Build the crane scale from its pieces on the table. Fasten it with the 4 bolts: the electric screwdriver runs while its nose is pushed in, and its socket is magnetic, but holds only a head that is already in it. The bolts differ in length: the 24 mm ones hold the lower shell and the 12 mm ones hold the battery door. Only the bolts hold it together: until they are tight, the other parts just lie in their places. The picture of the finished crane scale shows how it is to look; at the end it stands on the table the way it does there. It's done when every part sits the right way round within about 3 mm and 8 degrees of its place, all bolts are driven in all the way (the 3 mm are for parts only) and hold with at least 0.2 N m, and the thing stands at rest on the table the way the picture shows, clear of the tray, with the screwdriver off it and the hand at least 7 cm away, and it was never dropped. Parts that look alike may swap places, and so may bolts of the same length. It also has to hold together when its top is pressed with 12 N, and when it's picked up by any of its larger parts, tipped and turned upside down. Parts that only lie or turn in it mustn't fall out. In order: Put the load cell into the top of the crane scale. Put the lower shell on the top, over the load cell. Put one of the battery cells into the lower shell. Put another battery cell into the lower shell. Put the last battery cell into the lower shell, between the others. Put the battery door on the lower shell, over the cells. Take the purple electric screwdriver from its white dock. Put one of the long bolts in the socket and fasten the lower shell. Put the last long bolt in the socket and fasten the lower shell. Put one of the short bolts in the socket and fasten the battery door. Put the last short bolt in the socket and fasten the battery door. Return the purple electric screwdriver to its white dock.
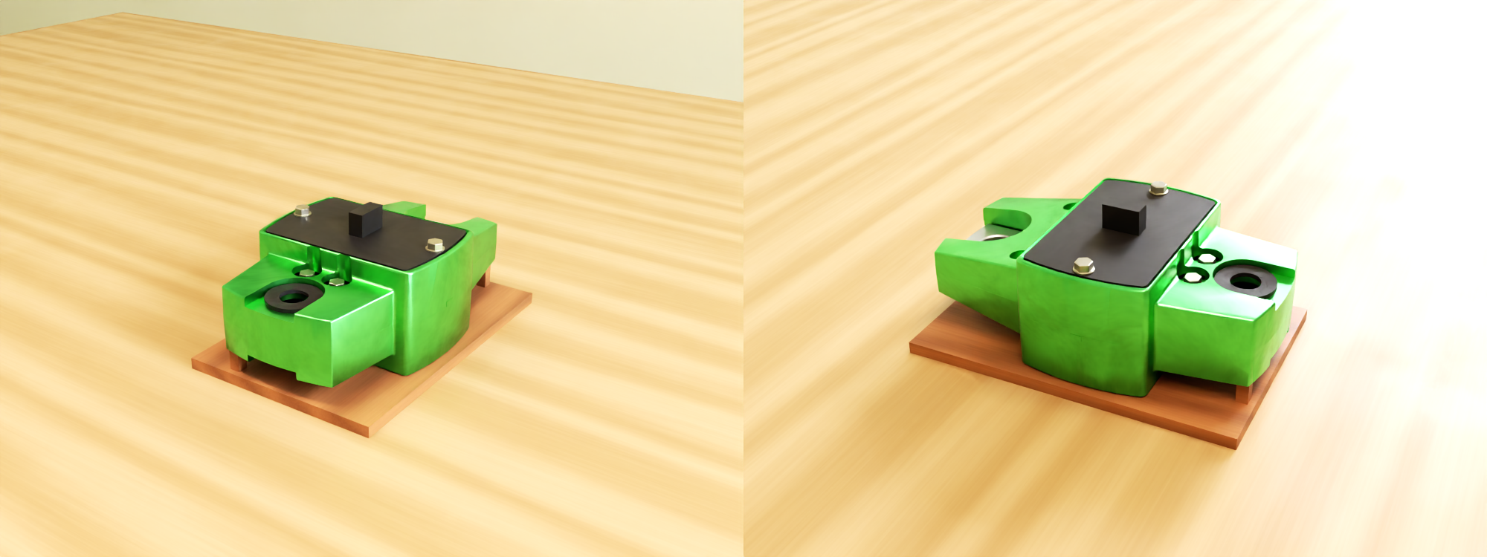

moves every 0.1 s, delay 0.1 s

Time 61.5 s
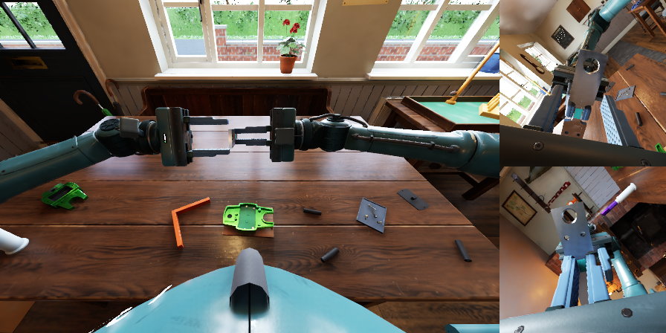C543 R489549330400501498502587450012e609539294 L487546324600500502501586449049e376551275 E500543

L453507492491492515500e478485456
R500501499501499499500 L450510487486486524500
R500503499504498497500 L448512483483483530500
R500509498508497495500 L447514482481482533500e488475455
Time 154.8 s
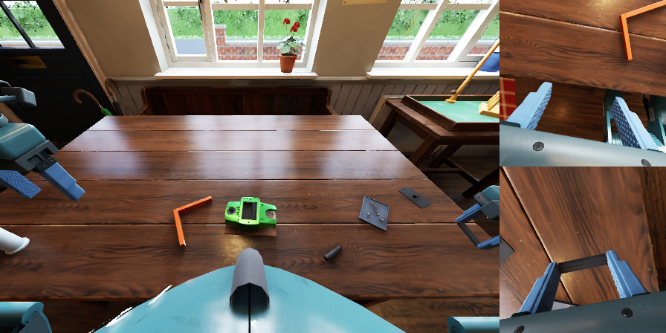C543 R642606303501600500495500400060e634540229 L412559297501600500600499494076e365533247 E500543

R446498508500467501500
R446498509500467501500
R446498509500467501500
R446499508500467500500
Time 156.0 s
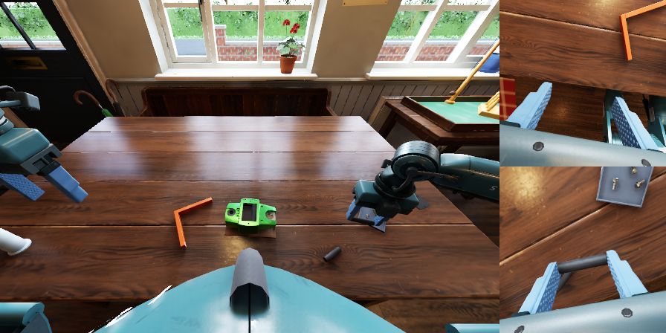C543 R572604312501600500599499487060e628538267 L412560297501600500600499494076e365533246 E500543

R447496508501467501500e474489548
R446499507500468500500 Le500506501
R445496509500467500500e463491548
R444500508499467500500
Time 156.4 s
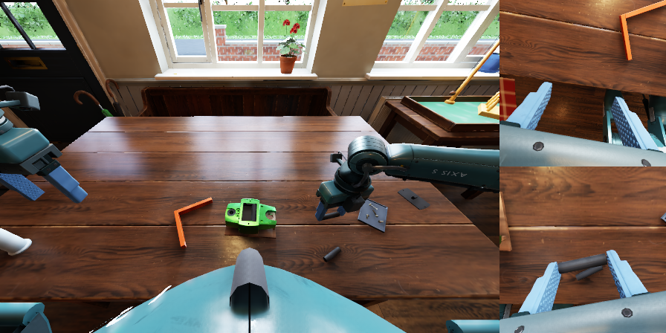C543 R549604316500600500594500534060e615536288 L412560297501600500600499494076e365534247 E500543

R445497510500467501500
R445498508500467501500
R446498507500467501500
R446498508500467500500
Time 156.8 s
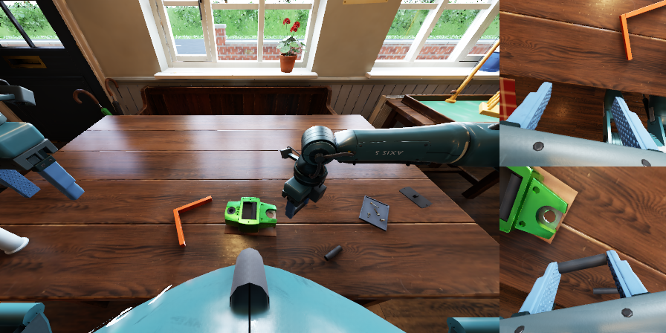C543 R530602319500600500572500570060e601534300 L412559297501600500600499494076e365533247 E500543

R446498509501467501500e450498524
R446498509501467501500
R452502508500471501500
R460510506500476500500
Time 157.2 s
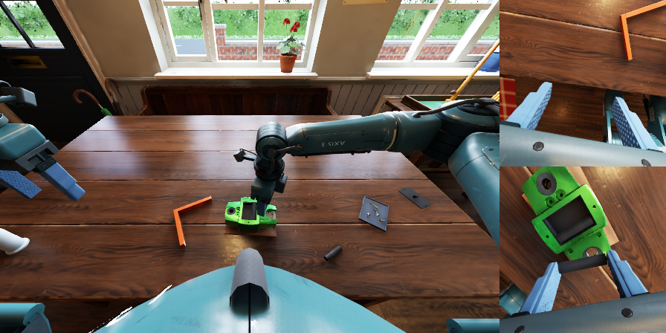C543 R507601322500600500531500595060e580534310 L412559297501600500600499494076e365533247 E500543

R473514504500484500500
R487515502501491501500
R496511501
hold
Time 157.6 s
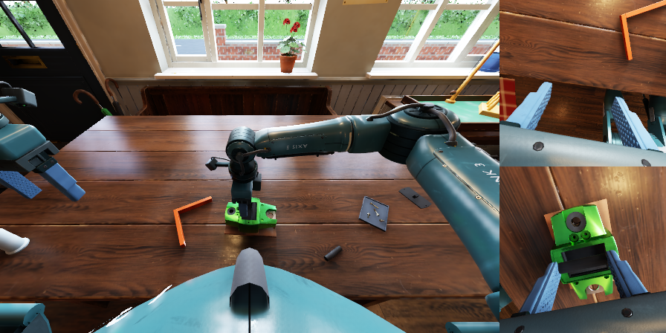C543 R495607324500600500506500600060e568538313 L412559297501600500600499494076e365533247 E500543

hold
hold
hold
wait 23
R500501500501500500500
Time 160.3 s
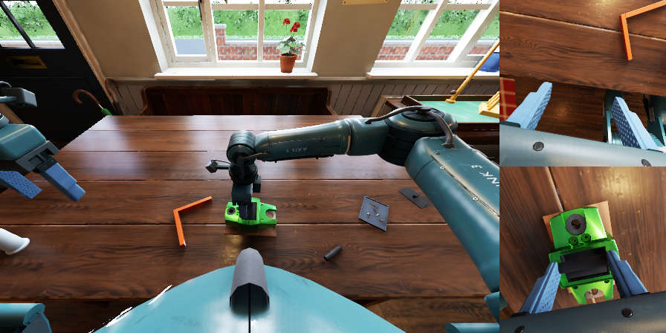C543 R495607324499600500506500600060e568538313 L412559297501600500600499494076e365533246 E500543

R500504501503500499500
R500506502504500499500
R499506501504501500500
R500506501504501500500
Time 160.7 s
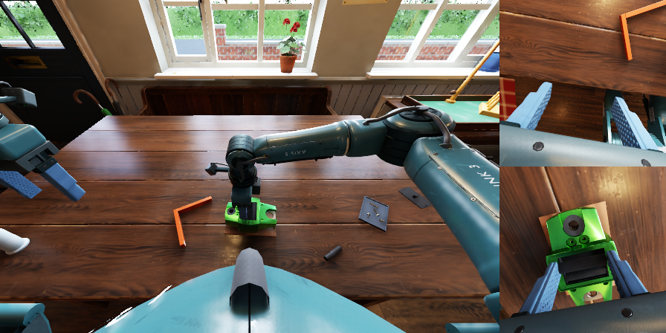C543 R495609324500600505507495600060e567538313 L412559297501600500600499494076e365533246 E500543

R500506500504500500500
R500505499
R500503498
R501502498499500500500
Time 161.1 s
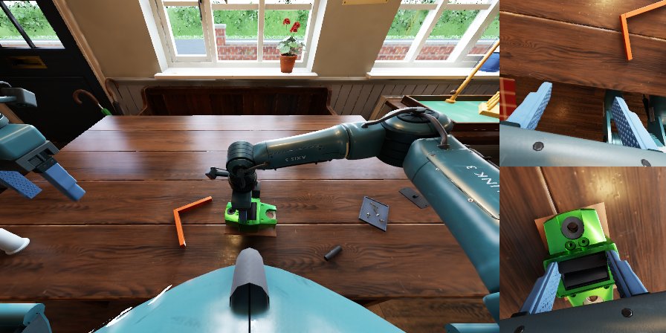C543 R495611324500600509507491599060e567539313 L412559297501600500600499494076e365533247 E500543

R501501498498500500500
R500501499496500500500
R499502499495500500500
R500502500495500501500
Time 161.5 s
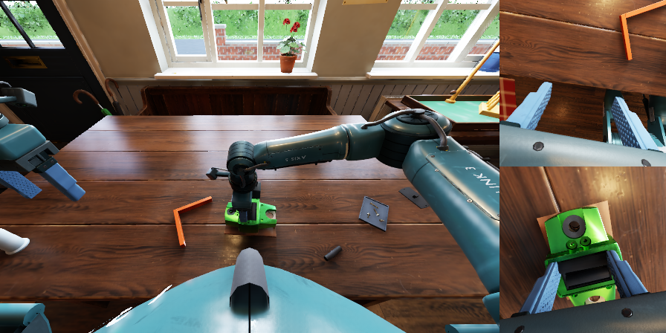C543 R495612324500600504507496600060e567540313 L412559297501600500600499494076e365533246 E500543

R500502500496500501500
R500502500
R500502501
hold
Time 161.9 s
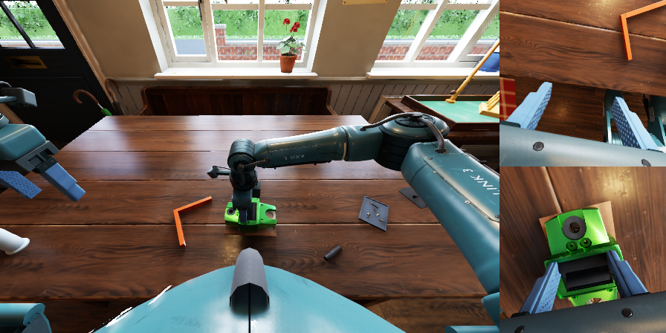C543 R495613324499600500507500600060e567541313 L412559297501600500600499494076e365533246 E500543

R500501500
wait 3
R500501500500500500514
R500501500500500500504
hold
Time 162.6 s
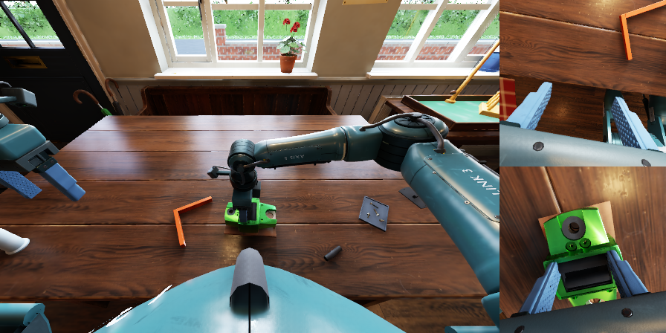C543 R495613324499600500507500600065e567541313 L412559297501600500600499494076e365533247 E500543

R500496500
R500490501
R500480501
R500471501
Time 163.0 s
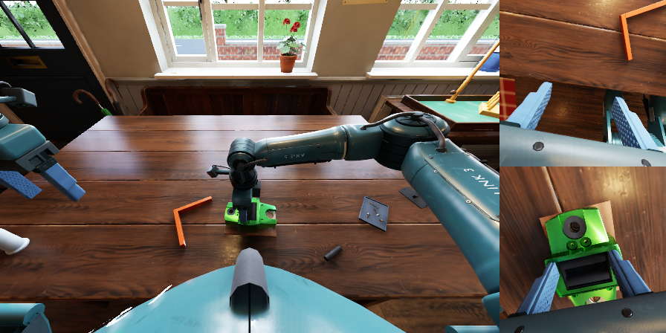C543 R495610324500600500507500600064e568539313 L412559297501600500600499494076e365533246 E500543

R500470500
R500477500
R500487499
hold
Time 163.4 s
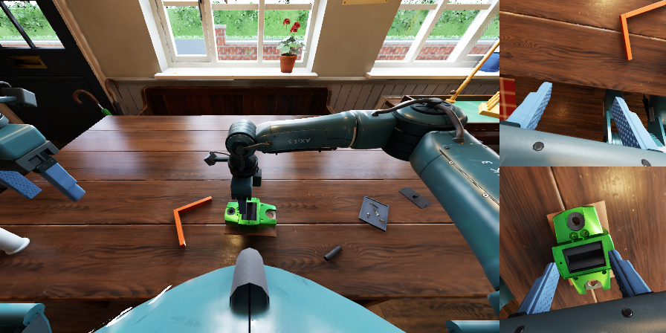C543 R495600324499600500507500600064e569534313 L412559297501600500600499494076e365533247 E500543

R499499500
hold
hold
hold
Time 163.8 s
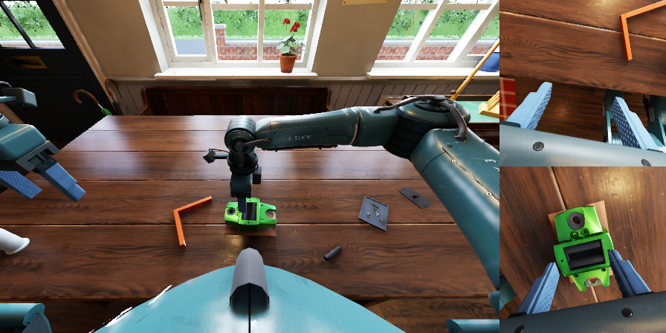C543 R494599324499600500507500600064e568534313 L412559297501600500600499494076e365533247 E500543

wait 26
B500499500
B500495500
B500490500
R501500500 B500484500
B500479500
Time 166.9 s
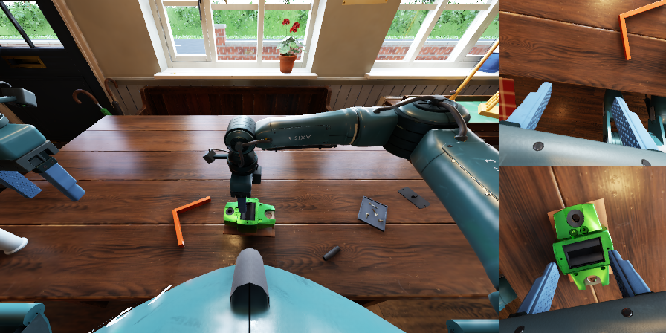C543 R495599324500600500507500600064e570534313 L412559297501600500600499494076e366533247 E500543

B500474500
B500471500
B500467499
B500465499
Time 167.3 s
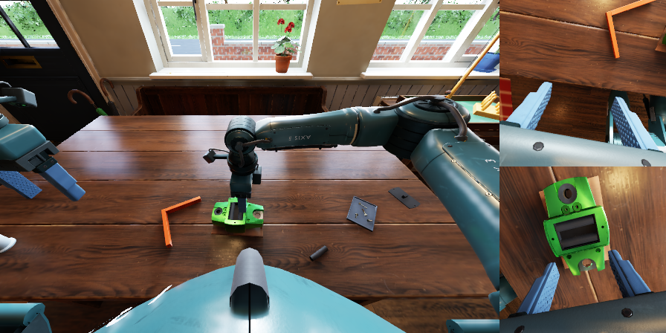C543 R495599324499600500507500600064e570534313 L412559297501600500600499494076e367533247 E500543

B500463500
B500462500
B500461500
B500462499
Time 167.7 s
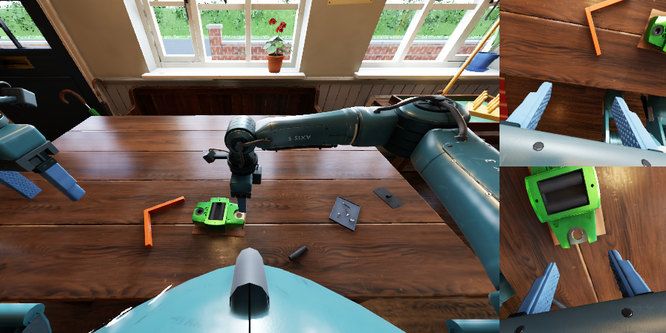C543 R495599324500600500507500600064e571534313 L412559297501600500600499494076e367533247 E500543

B500464500
B500466500
B501469500
B501473499
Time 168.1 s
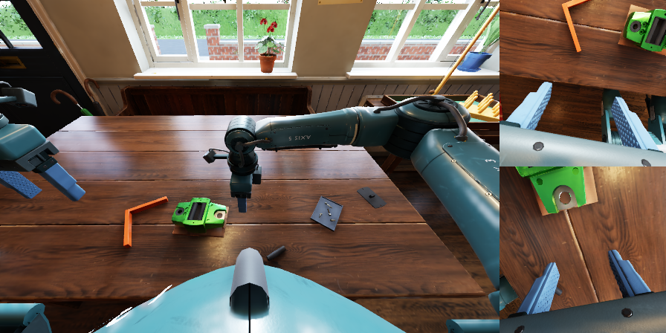C543 R494599324499600500507500600064e570534313 L412559297501600500600499494076e366533247 E500543

B500477499
B500482500
B500487500
B500492500
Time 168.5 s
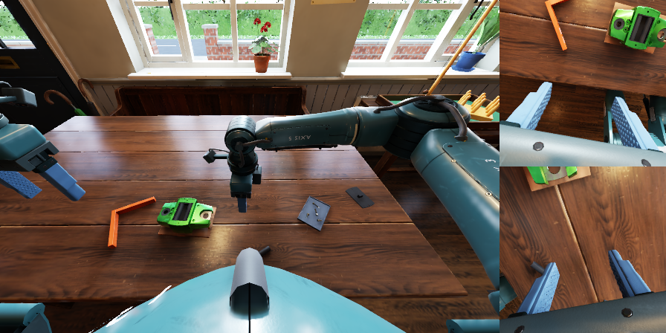C543 R494599324499600500507500600064e569534313 L412559297501600500600499494076e365533247 E500543

hold
hold
hold
hold
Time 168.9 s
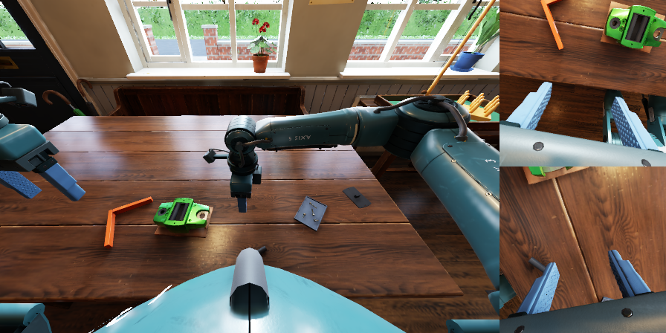C543 R495599324499600500507500600064e569534313 L412559297501600500600499494076e365533247 E500543

hold
hold
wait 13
R501499500 L501501500500501500500
R506498498 L506503500500505500500
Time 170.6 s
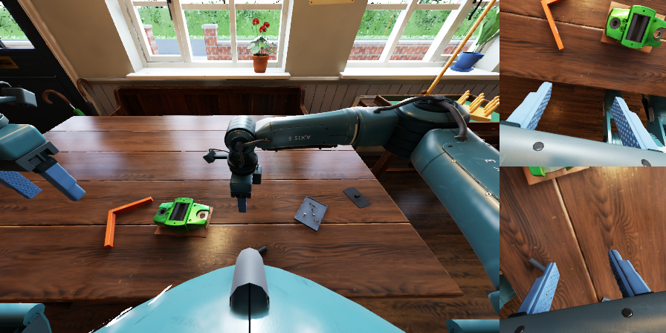C543 R495599324499600500507500600064e569534313 L412559297501600500600499493076e365533247 E500543

R513495496 L512506500500510500500
R524490493 L523512499500519500500
R533486491 L533518498500528500500
R542483489 L543523497500536500500
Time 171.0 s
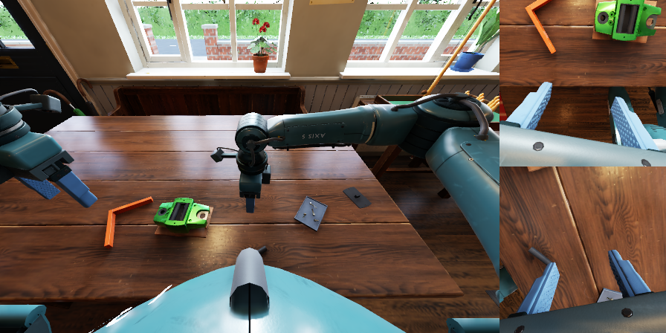C543 R504595321499600500507500600064e578532311 L421564297501600499595499468076e366533252 E500543

R547481489 L548524497500541500500
R549480488 L550526497500543500500
R549480487 L550527497500543499500e520497547
R548480486 L550528498500543499500
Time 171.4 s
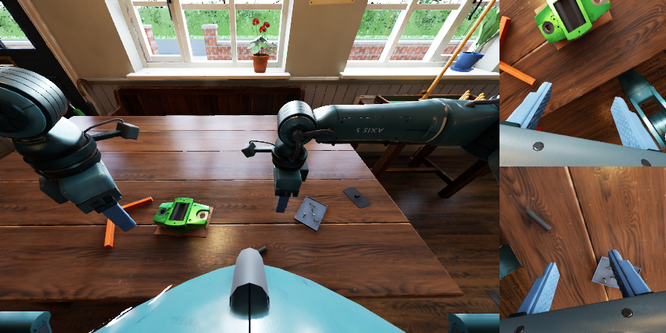C543 R523588316499600501507500600064e597529302 L441576296500600499560499420076e372532269 E500543

R548478485 L551528498500543499500
R548479485 L551529498500543500500e537508552
R548477486e538498458 L551527498500543500503
R549478486 L551525498500543499500
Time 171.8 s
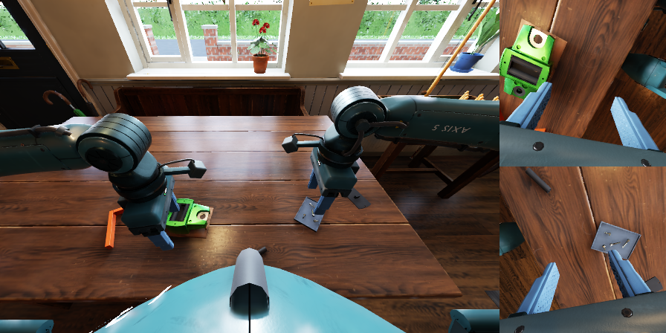C543 R543578310499600501507500600064e615526286 L462586295499600499502499400077e387534291 E500543

R549477487 L553523498500543499497
R549478487 L553525498500542499500
R550478488 L554526498500543499500
R550478488 L552528498500542499500
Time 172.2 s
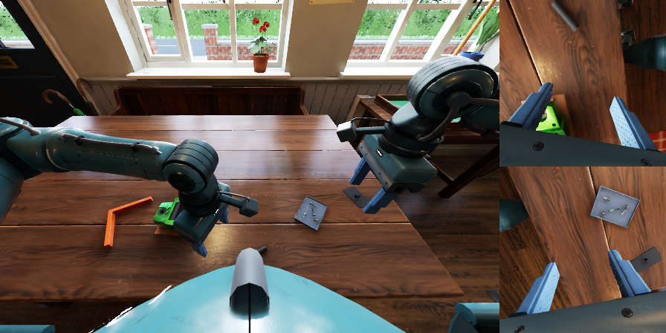C543 R563569305499600501506499600064e627528267 L484597294500600498444499417074e409540307 E500543

R549478488 L548529499501540500500e552513518
R544481489 L539528500501533500500
R538484490 L528526500501524499503
R527489493 L515522501500513499500
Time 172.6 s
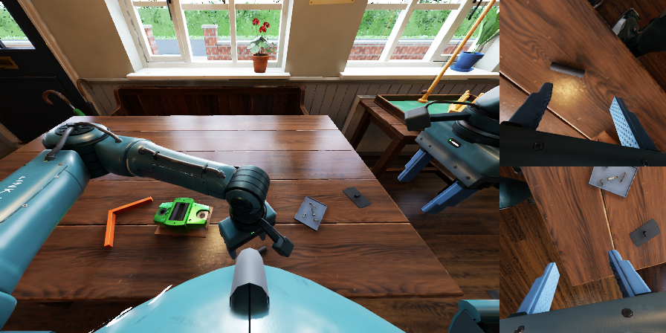C543 R580562301499600501506500600064e632531253 L499607294499600499413499450074e425545312 E500543

R517493496 L505516501500505499496
R507497498 L501508501500501500500
L500503500
R500500500
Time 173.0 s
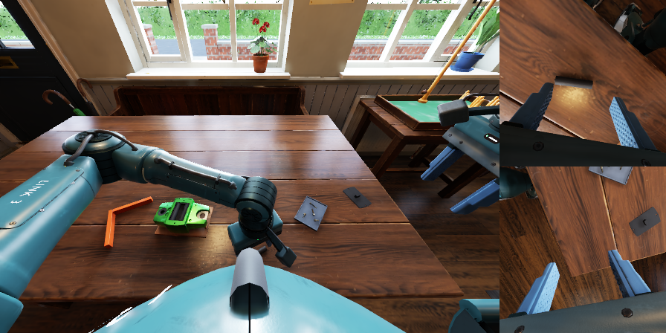C543 R586559299499600500506500600064e633533247 L502613294500600499409499458073e430549312 E500543

hold
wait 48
L500501501
L501504502500499500500
L503509503500498500500
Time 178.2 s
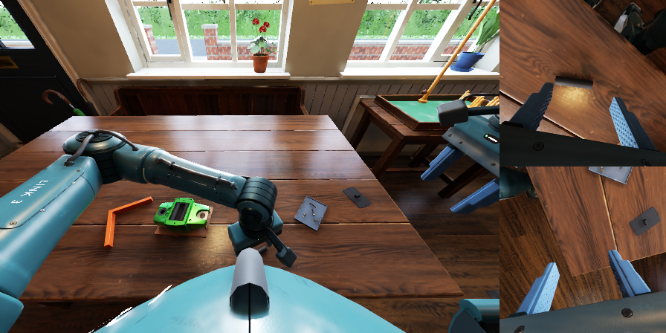C543 R586559299499600500506500600064e633533247 L502613294500600499410499457073e430549312 E500543

L505516504500496500500
L506520505500495500500
L505520504500495500500
L503517503
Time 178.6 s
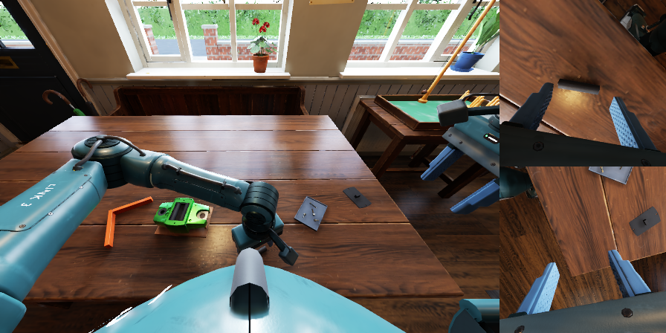C543 R586559299499600500506500600064e633533247 L504620296499600499412499452073e432553311 E500543

L501514501
L500510500
L500506500
hold
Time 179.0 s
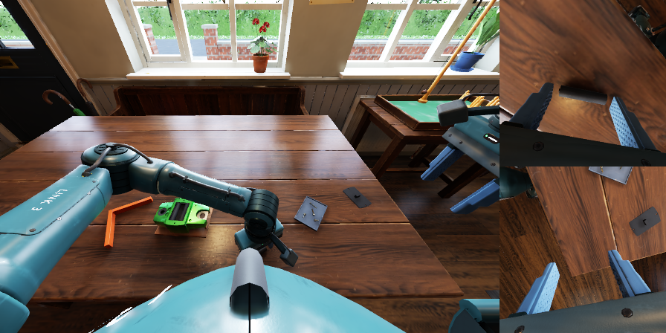C543 R586559299499600500506500600064e633533247 L504625297499600499413499451073e432556311 E500543

hold
L500500500500500500460
L500500500500500500460
L500500500500500500460
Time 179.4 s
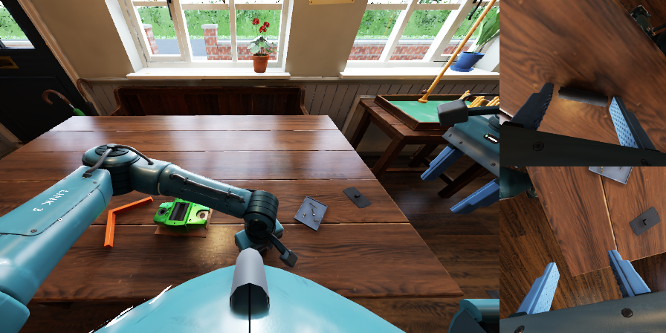C543 R586559299499600500506500600064e633533247 L504625297500600499413499451068e432556311 E500543

L500500500500500500460
L500500500500500500490
L500500500500500500490
L500500500500500500490
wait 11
L500499500
L500495500
L499490500
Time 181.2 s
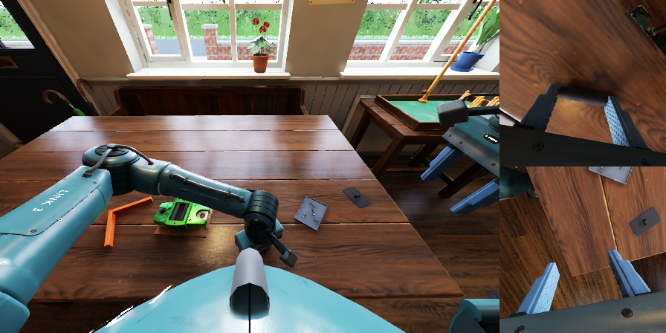C543 R586559299499600500506500600064e633533247 L504625297500600499413499451059e432556311 E500543

L499479501500498500500
L498467502500496500500
L493462504500485500500
L486466506500472500500e482482500
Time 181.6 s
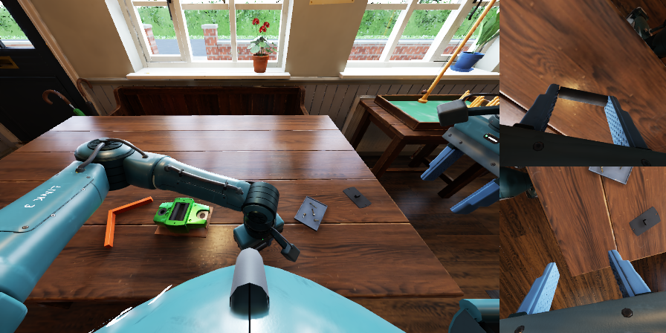C543 R586559299499600500506500600064e633533247 L504615297500600499415499447059e430550312 E500543

L481476508500462500500
L479486509500459500500
L479493509499459500500
L479497509499459500500
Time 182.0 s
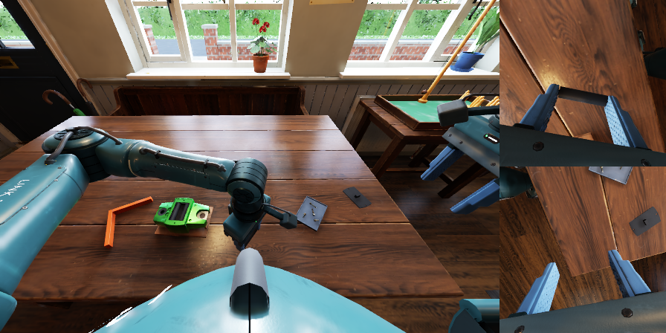C543 R586559299499600500506500600064e633533247 L496606300500600499454499411059e420547310 E500543

L479498509500458500500
L479499509500458501500
L479498510500458501500e479498492
L479498510500459500500
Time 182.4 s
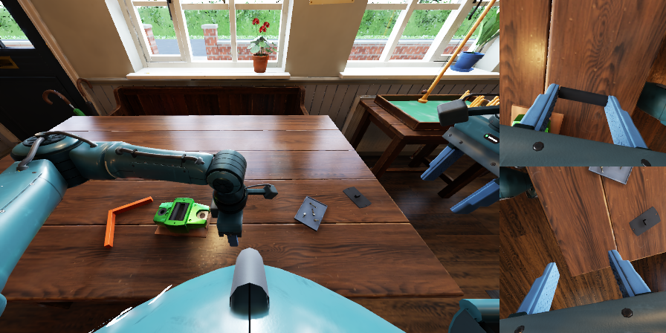C543 R586559299499600500506500600064e633533247 L487605304500600499512499401059e411548307 E500543

L479498510500459500500
L479498509500459500500
L479498510500458500500
L478498509500458500500
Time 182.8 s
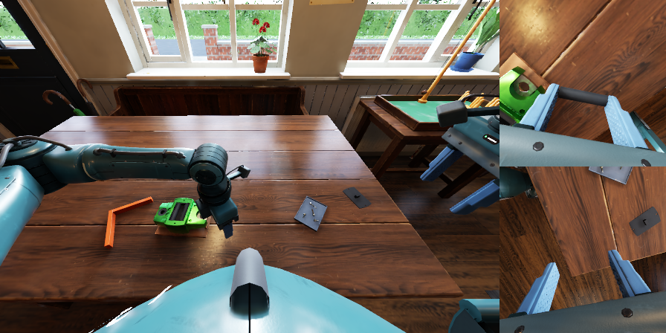C543 R586560299499600500506500600064e633533247 L480604308501600499560499420059e405548303 E500543

L479499509500459501500e482498489
L480499509500459501500
L480499510500458500500
L479498509500458500500
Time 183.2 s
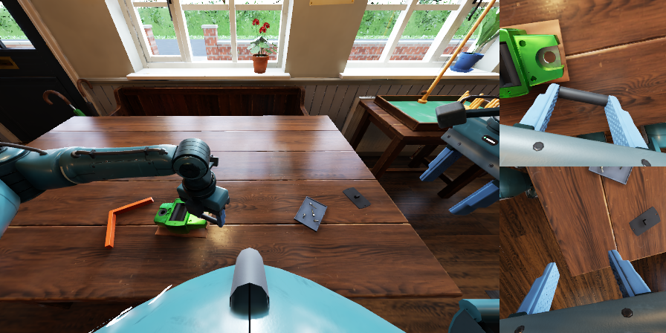C543 R586560299499600500506500600064e633533247 L471604311500600499595500468059e397548299 E500543

L479498510500459500500
L479499510500458500500e485498488
L479499510500458500500
L479498509500458500500
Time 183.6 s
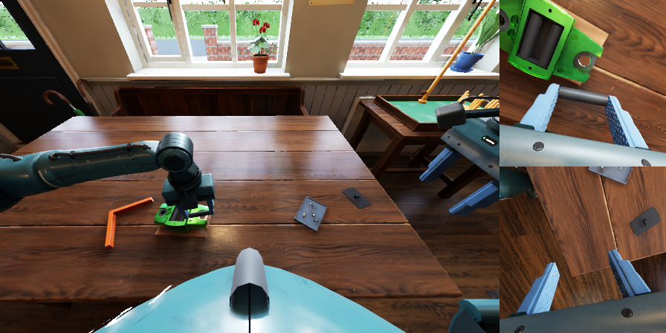C543 R586560299499600500506500600064e633533247 L462604315500600499596500527059e390548293 E500543

L478498509500459500500
L478499509500459500500
L479500509500459501500
L479501509500459501500e490497489
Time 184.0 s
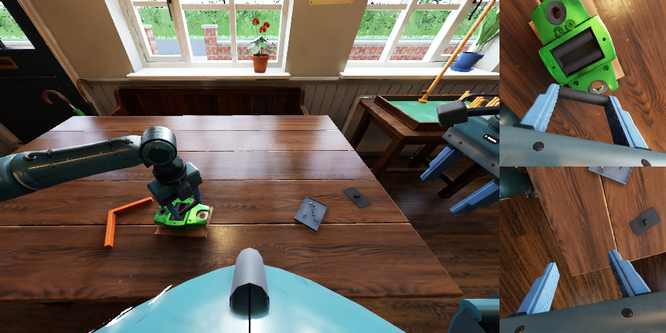C543 R586560299499600500506500600064e633533247 L452602320501600499559500581059e384548287 E500543

L481505509501462500500
L483509508501467500500
L488512505500477500500
L494512503500488500500
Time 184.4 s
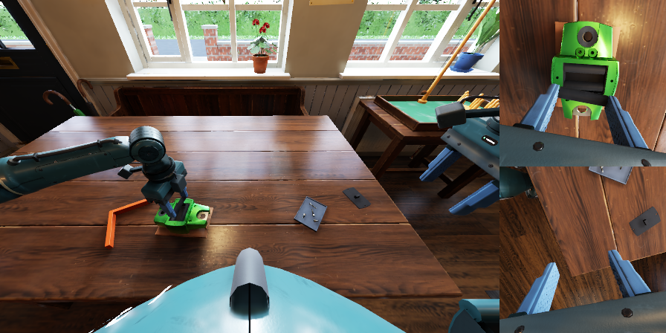C543 R586560299499600500506500600064e633533247 L445606323500600499511501599059e381549283 E500543

L498509501
hold
L500501500500500500500
hold
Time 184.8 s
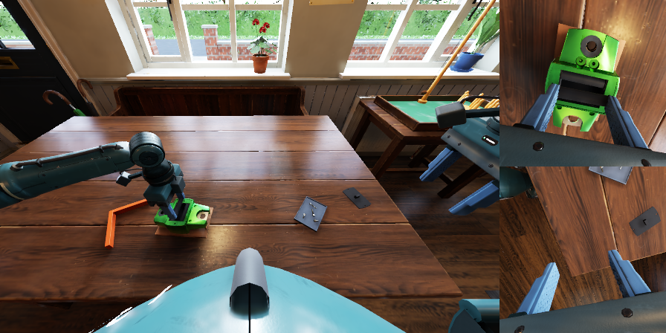C543 R586560299499600500506500600064e633533247 L444609323500600499505501600059e381550282 E500543

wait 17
L501501500499500500500
L501503499497500500500
L501505498495500500500
L501505498495500500500
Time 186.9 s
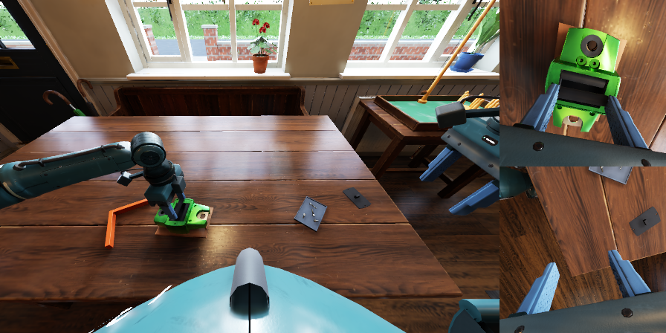C543 R586560299499600500506500600064e633533247 L444609323500600498505502600059e381550283 E500543

L501505499496500501500
L500506500497500501500
L500505501
L500503501
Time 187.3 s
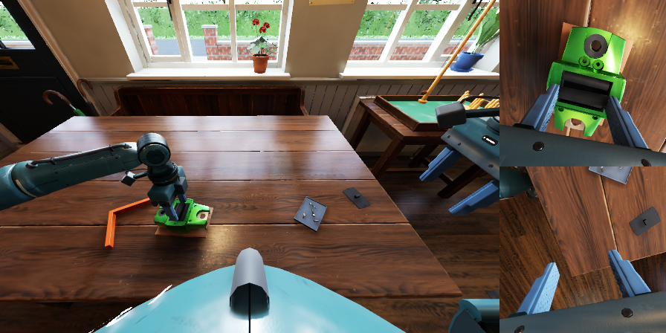C543 R586560299499600500506500600064e633533247 L444612323500600491505509599059e383552285 E500543

L500501502501500500500
L500501502502500500500
L500502501504500499500
L500502501505500499500
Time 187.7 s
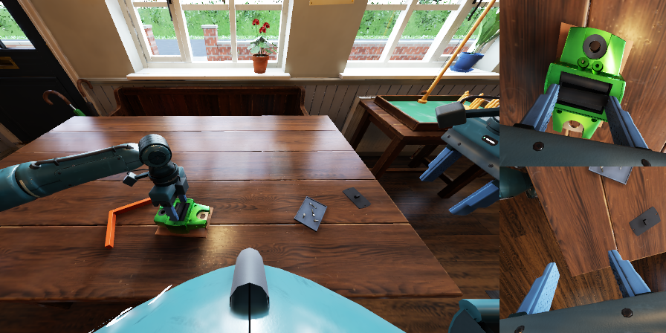C543 R586560299499600500506500600064e633533247 L444612324500600493505507600059e383552284 E500543

L500502501505500500500
L499502500504500500500
L499502500
L500502500
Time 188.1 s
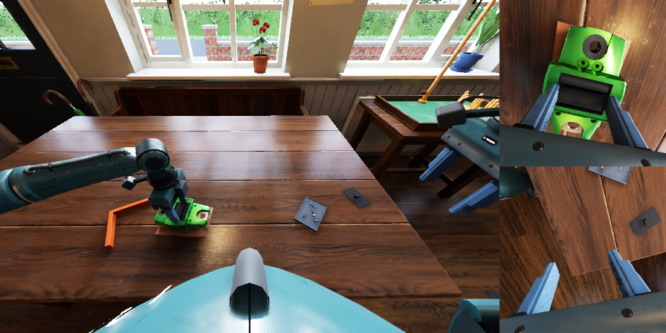C543 R586560299499600500506500600064e633533247 L444613323500600499505501600059e381552283 E500543

hold
hold
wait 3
L500501500500500500514
L500501500500500500504
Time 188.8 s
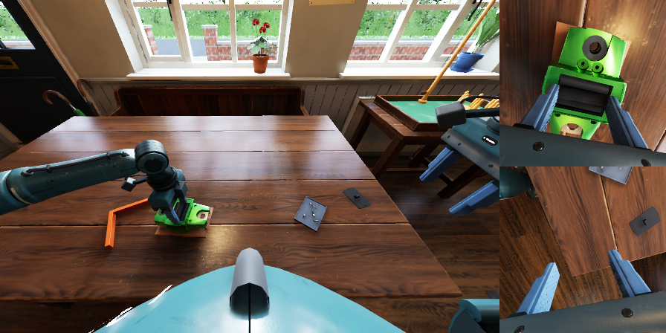C543 R586560299499600500506500600064e633533247 L444613323500600499505501600060e381552283 E500543

L500500500
L500496500
L500489500
L500478501
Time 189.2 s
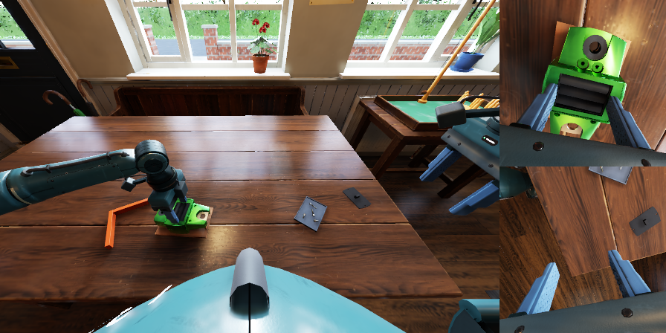C543 R586560299499600500506500600064e633533247 L444613323500600499505501600064e381552283 E500543

L500470501e499486502
L500472501
L500480501
L500490501
